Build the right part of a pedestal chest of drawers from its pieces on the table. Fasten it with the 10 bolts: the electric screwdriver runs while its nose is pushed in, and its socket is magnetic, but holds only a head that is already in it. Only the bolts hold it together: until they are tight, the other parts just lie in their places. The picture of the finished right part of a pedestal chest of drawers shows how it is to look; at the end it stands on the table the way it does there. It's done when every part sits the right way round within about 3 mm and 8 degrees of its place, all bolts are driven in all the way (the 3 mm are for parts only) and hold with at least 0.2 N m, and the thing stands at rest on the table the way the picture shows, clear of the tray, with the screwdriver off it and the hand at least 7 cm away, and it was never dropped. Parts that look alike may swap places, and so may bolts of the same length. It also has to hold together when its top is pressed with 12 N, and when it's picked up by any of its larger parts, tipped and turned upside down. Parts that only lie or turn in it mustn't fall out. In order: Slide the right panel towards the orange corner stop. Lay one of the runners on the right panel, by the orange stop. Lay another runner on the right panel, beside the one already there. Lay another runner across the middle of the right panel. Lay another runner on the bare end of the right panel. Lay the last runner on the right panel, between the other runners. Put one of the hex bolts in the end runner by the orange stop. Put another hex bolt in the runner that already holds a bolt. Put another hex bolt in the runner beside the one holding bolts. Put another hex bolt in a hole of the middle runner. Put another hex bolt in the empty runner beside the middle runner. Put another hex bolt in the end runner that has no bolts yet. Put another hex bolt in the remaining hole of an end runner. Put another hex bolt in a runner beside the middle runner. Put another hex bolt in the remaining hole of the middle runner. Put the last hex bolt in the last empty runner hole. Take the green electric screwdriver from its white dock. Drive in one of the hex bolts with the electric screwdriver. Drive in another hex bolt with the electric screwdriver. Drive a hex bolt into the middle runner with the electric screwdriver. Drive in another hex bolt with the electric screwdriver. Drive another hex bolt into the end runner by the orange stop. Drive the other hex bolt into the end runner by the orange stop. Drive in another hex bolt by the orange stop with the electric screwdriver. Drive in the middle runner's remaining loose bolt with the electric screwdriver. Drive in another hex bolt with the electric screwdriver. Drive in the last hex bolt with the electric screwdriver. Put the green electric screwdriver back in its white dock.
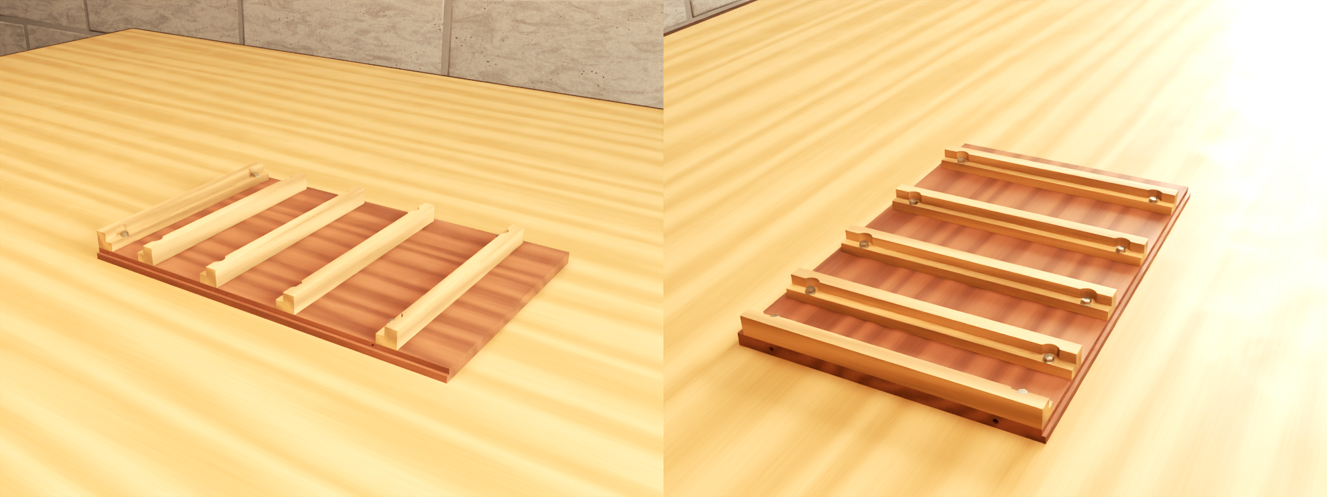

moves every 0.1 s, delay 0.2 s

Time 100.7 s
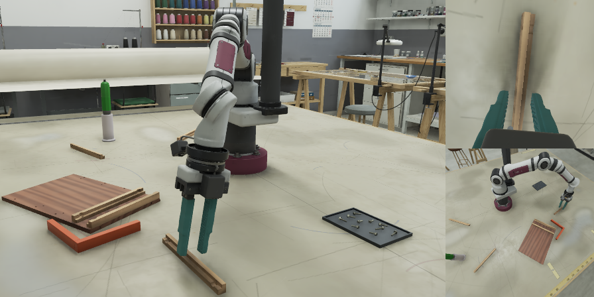C515 R487587409484598490417481447028

R501504501
R503500501
R505498503
R507498505
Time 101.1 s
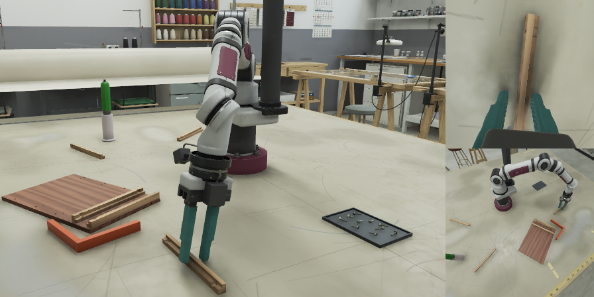C515 R488590409484598489418481447028

R510498506
R512497506
R512497507
R511496508
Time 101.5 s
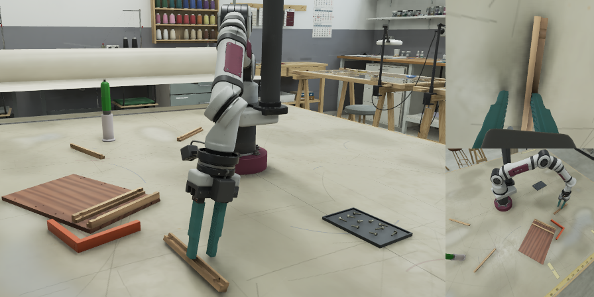C515 R492589412484598489418480447028

R508495508
R504494507502500498500
R496492506504500496500
R487491506505501494500
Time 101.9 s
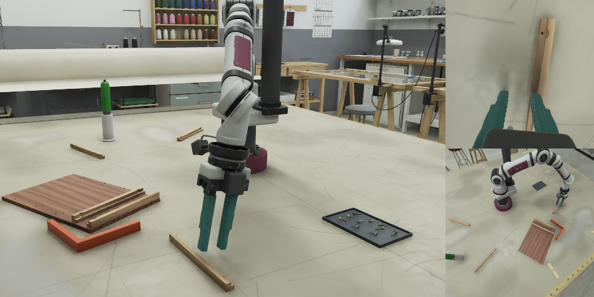C515 R496587415485598490417482447028

R483493507505501492500
R483495507505500491500
R486496506504499493500
R491497504502500496500
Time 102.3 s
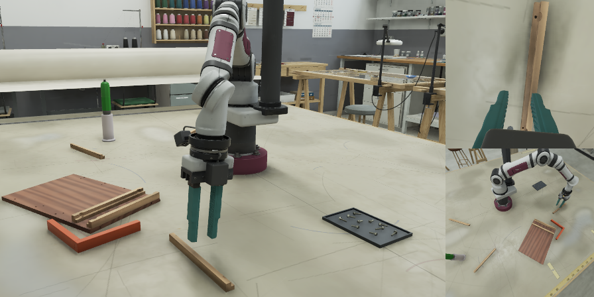C515 R489583418496600497416495446028

R495498502501500498500
hold
hold
hold
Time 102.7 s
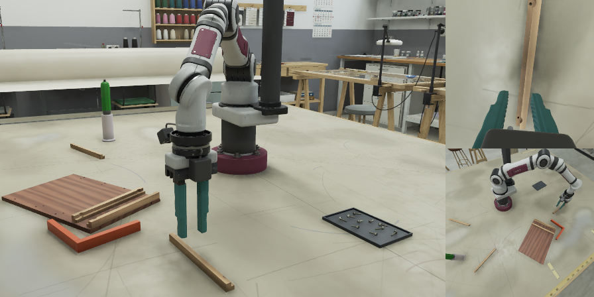C515 R486583419500600499416500446028

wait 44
R500502499
R499504497
R498507496
R497511496
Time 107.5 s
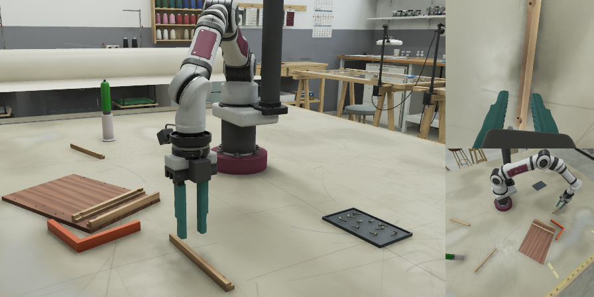C515 R486583418500600499416499446028

R498513496
R499513498
R500511499
R500508499
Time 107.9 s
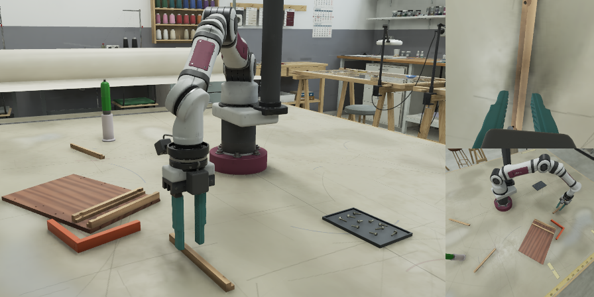C515 R485588417500600500416500446028

R500504500
hold
R500500500
hold
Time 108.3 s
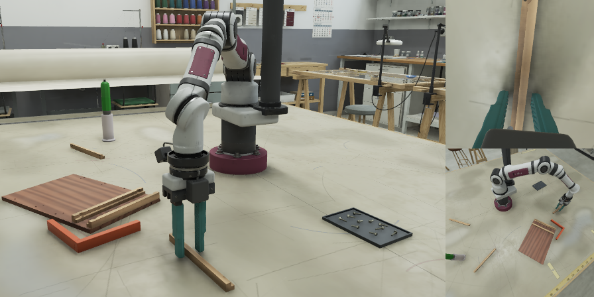C515 R485591417500600499416499446028

R500500500500500500472
hold
hold
hold
hold
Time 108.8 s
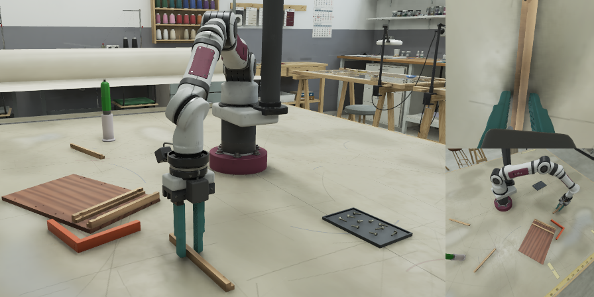C515 R485591417500600499416499446016

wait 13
R501496500
R501491500
R499486502500501500500
R495482505501503500500
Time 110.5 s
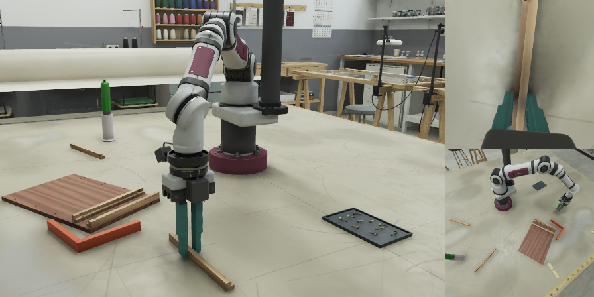C515 R486590417500600499416499446014

R488482512501507500500
R482485520500511500500
R475490529500515500500
R470494537501518500500
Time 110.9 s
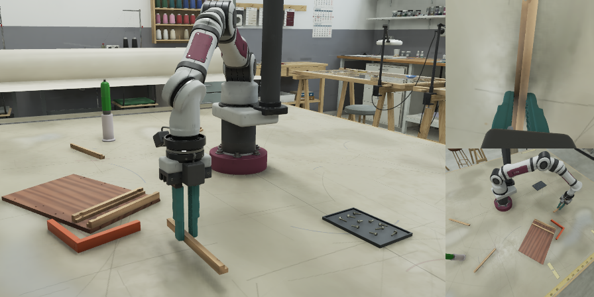C515 R482582420500600499412499452014

R467497541502520500500
R465499542502521500500
R463500541501521500500
R463500540501521500500
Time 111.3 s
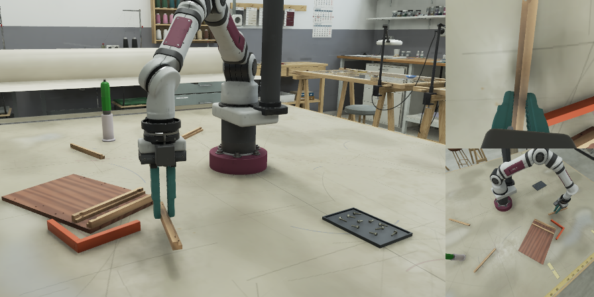C515 R471580434500600499403500474014

R464499541502521500500
R466499543502521501500
R466499541501521501500
R466500540501521500500
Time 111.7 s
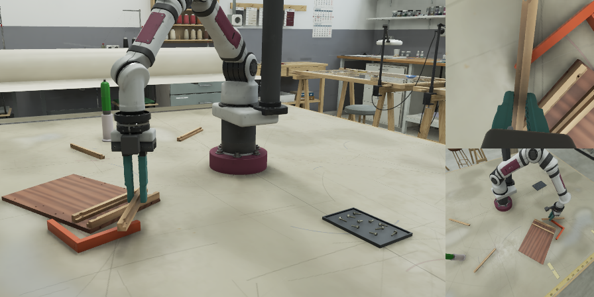C515 R455580451501600499400501506014

R467501539502521500500
R469502538502520501500
R474506533501516501500
R479510525501512500500
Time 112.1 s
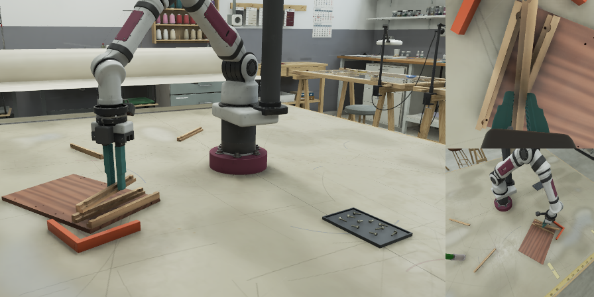C515 R438580471501600499408501540014

R486514516501508500500
R492515508501505501500
R496512503500502501500
R499508500
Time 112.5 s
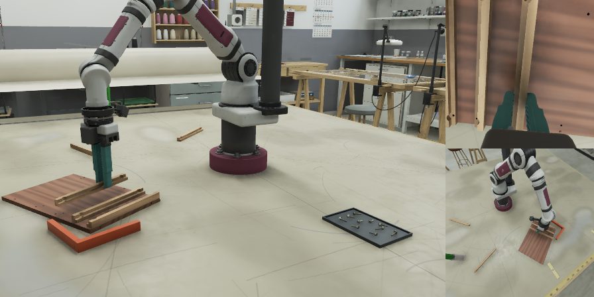C515 R431584480501600500416501554014

hold
hold
hold
hold
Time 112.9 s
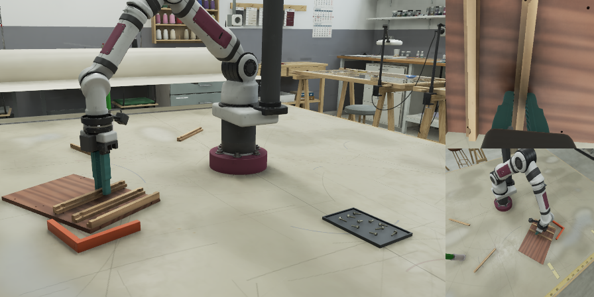C515 R430587480500600500417500555014

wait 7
R499500500
R499501500
R499503501
R499504501
R499504500
R500503500
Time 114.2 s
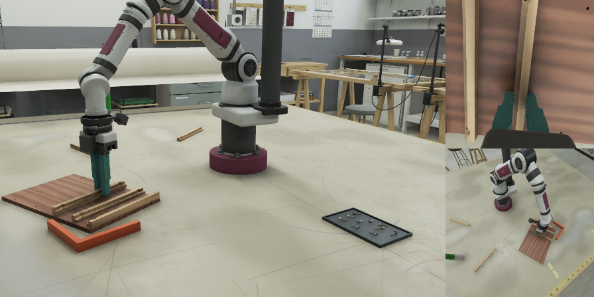C515 R430588480500600500417500555014

R500503500
R500503500
hold
hold
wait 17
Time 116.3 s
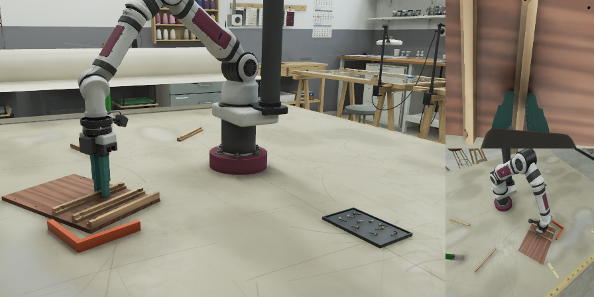C515 R430589480500600500417500555014

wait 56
R500503500500500500514
hold
hold
hold
R500499500
R500495500
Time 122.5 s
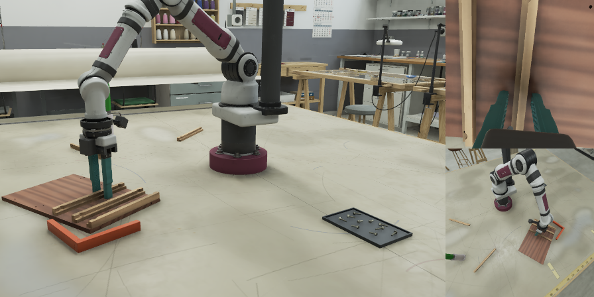C515 R430590480501600500417501555028

R500490500
R500485502500501500500
R498481507500504500500
R494482518500510500500
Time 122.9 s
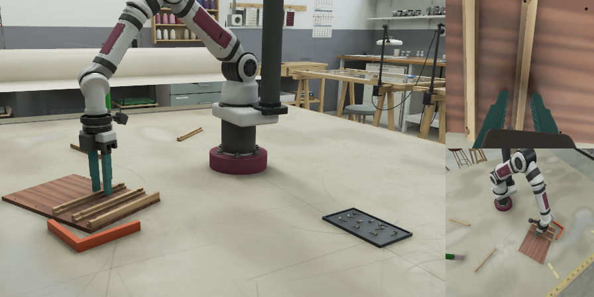C515 R430585481500600500417500556028

R490486529501516500500
R485491539501521500500
R482496546501525500500
R481498550501527500500
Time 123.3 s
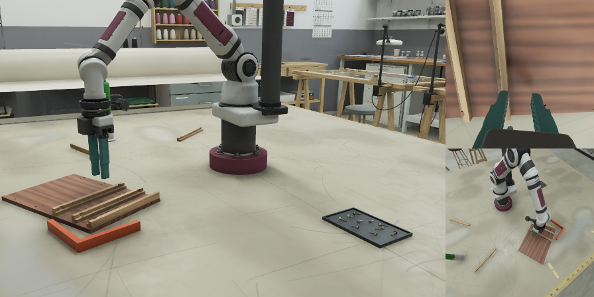C515 R426579490500600500428500570028

R481498553501528500500
R481498552501529500500
R483498551501528500500
R484499553502528500500
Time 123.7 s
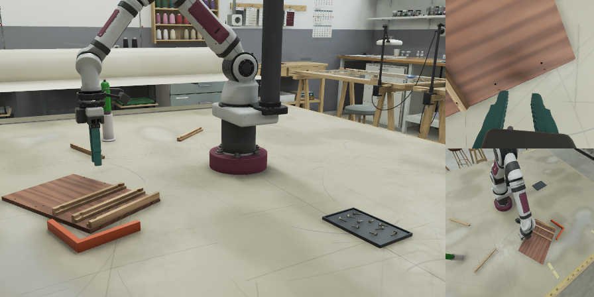C515 R418578512500600499462501592028

R484500554502529500500
R483501553501529501500
R482501552501528501500
R481501552502528500500
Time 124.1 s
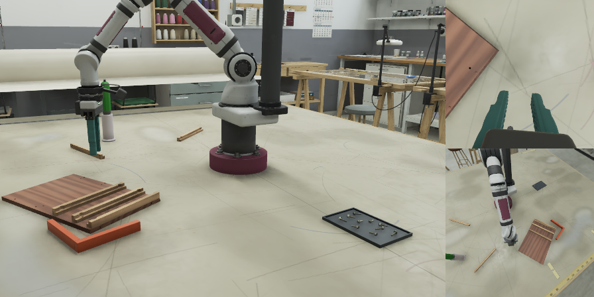C515 R409578537500600499509501600028

R481502552502528500500
R482501551501528501500
R483501548501526501500
R487503541501522500500
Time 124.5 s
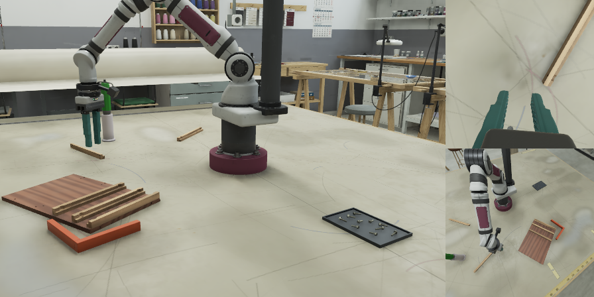C515 R402578557500600499544500590028

R491506531501516500500
R495506519502510501500
R497505509501505501500
R499503504
